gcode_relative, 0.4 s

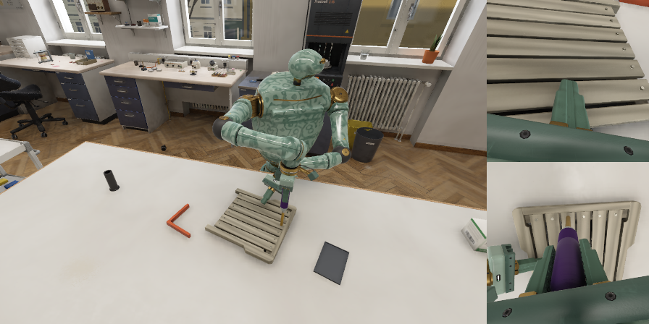R 577 -212 203, 0 1 -100, 86 -52 0, 30. L 436 -248 42, 46 -69 -56, -83 -56 0, 0. Base. Camera 1166 -516 823, -79 18 -58, 23 97 0

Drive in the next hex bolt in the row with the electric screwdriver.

T1 G91 G1 X-13.4 Y11.5 Z14.6 A0.0 B0.0 C0.0 S20.1
T2 G91 G1 X0.0 Y0.0 Z0.0 A0.0 B0.0 C0.0 S0.1
